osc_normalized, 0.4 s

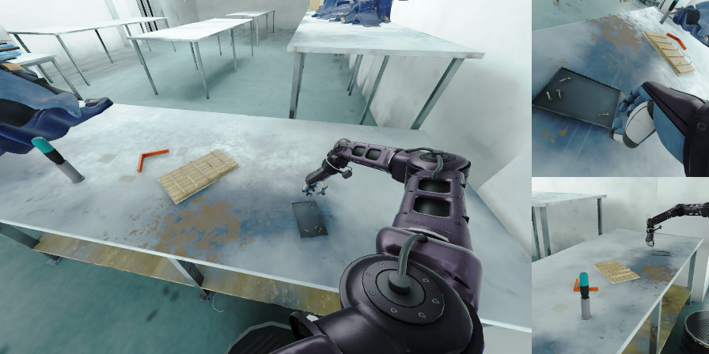R 382 -448 44, -26 4 -96, 65 75 -14, 6, tips 14 26 90, 15 53 91, 5 37 62, -8 34 55, -18 33 50. Base. Head -34 44. Camera 118 -49 580, 59 -40 -70, -56 -83 0

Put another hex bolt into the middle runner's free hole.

[-0.009, -0.008, -0.106, 0.002, 0.010, -0.013, 0.86, 0.000, 0.000, 0.000, 0.000, 0.000, 0.000, 0.000, 0.000, 0.000, 0.000, 0.000, 0.000, 0.000, 0.000, 0.000, 0.000, 0.000, 0.000, 0.000, 0.000]
